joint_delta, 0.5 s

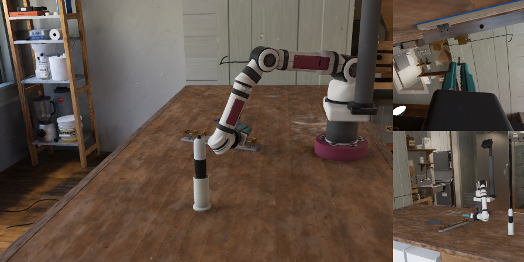R joints -31 74 81 -90 126 -45, 319 -8 75, -26 -96 -12, 91 -29 30, 6. Camera 206 1356 516, 20 -93 -31, -98 -20 -4

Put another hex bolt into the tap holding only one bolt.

R500510492505491506499
